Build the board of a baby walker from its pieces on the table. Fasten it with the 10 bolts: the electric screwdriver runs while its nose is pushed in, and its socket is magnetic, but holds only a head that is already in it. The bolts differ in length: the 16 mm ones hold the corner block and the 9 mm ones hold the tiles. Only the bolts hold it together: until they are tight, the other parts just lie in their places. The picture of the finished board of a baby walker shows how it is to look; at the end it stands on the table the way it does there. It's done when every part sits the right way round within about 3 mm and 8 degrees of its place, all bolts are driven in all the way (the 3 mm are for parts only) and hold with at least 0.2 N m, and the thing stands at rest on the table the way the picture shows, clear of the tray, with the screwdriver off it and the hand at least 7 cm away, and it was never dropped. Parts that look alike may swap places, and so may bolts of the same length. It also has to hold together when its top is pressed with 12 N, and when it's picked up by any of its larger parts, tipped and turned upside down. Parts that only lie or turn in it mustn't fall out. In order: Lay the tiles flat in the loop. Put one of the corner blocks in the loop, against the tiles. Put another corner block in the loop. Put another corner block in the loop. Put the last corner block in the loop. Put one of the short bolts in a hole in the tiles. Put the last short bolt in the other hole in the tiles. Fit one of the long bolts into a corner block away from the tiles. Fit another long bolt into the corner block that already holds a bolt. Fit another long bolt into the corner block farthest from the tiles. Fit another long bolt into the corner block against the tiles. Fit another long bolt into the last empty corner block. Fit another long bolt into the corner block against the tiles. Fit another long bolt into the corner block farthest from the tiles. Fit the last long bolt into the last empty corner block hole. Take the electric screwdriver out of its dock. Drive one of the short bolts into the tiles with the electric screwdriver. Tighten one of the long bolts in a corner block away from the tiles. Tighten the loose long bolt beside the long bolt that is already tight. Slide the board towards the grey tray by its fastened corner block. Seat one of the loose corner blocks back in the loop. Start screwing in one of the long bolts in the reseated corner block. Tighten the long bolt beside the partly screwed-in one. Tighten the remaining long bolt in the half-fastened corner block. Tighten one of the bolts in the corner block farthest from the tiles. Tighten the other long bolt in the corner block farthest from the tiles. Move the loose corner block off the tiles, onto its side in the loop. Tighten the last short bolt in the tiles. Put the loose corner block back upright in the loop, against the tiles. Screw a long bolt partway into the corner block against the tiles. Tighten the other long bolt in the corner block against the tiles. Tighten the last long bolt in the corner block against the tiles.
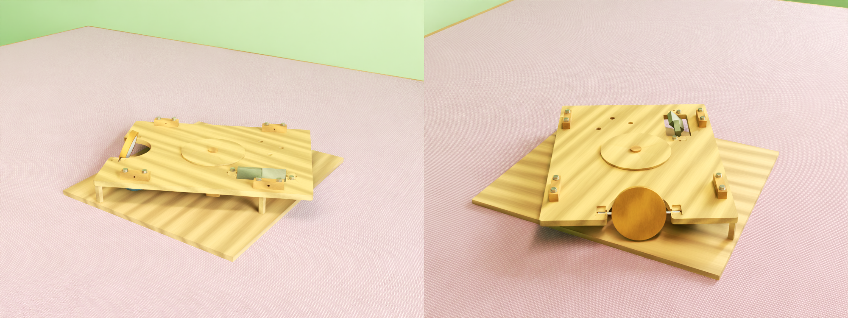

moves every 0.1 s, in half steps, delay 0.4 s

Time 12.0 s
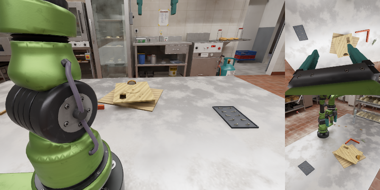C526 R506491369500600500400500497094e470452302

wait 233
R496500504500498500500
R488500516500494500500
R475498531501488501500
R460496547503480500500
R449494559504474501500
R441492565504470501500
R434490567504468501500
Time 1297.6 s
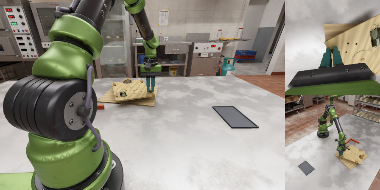C526 R505571401500600500400501494011e480471340

R504498504500422500500
R504500504500422500500
R503500503499422499500
R501500501499424499500
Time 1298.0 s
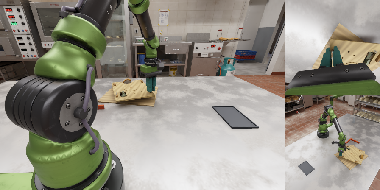C526 R505571401501600500420501441011e484472339

R500500503500424500500
R499500504500422500500
R499500504500422500500
R499500504500422500500
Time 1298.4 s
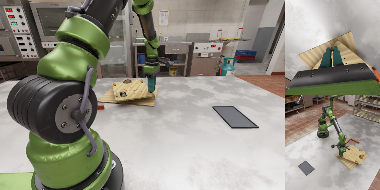C526 R506571402501600500465500406011e488472338

R499500504500422500500
R499500504500430500500
R499500501500446500500
R497500500500464500500
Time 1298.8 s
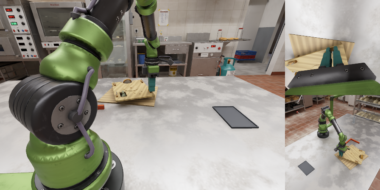C526 R506571403501600500521500402011e492473337

hold
R500500500500496500500
hold
hold
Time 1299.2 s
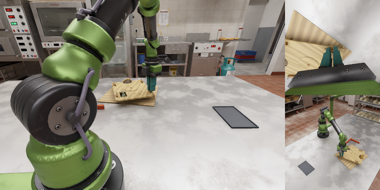C526 R505571403500600501562500422011e495475336

hold
hold
hold
hold
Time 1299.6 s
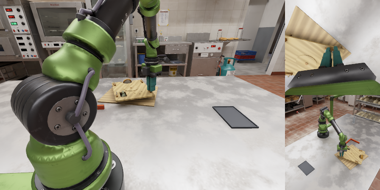C526 R505571403500600501566500425011e495475336

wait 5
R500500500500500500497
R500500500500500500508
hold
hold
hold
R500500500500500500497
hold
hold
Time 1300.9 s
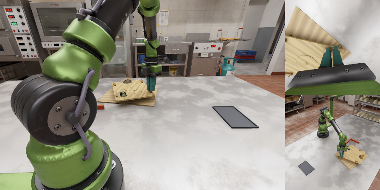C526 R505571403500600501566500425011e495475336

R500500500500500500508
R500500500500500500508
R500500500500500500497
hold
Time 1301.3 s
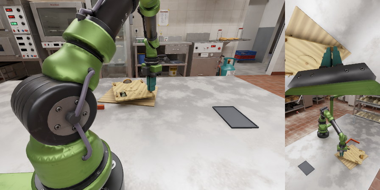C526 R505571403500600501566500425009e495475336

R500500500500500500497
hold
hold
hold
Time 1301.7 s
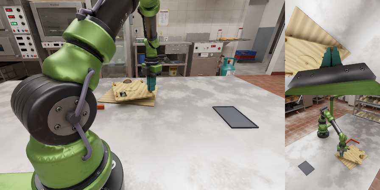C526 R505570403500600501566500425007e495475336

hold
R500500500500500500508
hold
hold
